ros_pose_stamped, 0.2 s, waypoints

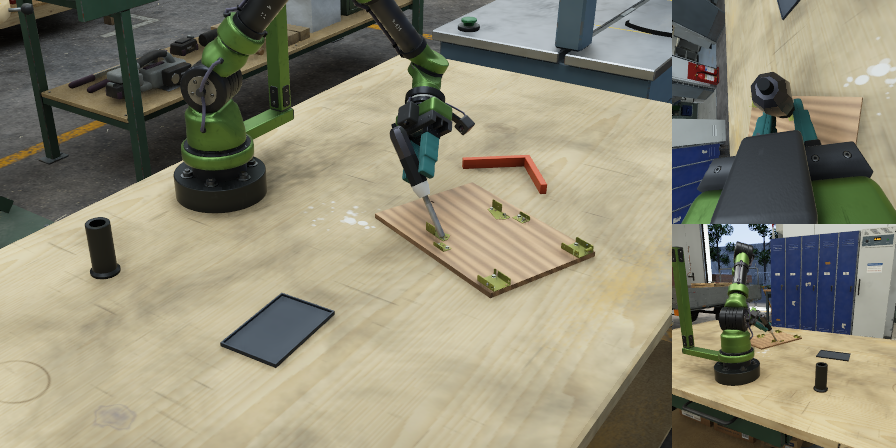R 371 91 865, 38 -74 -56, -82 2 -58, 28. Camera 1064 -1059 1503, -53 70 -48, 80 59 -2
pose: {position: {x: 0.3714, y: 0.0912, z: 0.8645}, orientation: {x: 0.526, y: -0.709, z: 0.463, w: 0.076}}
gripper: {position: 0.0277}

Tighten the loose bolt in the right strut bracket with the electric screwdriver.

pose: {position: {x: 0.3782, y: 0.0888, z: 0.8685}, orientation: {x: 0.545, y: -0.709, z: 0.436, w: 0.101}}
gripper: {position: 0.0001}
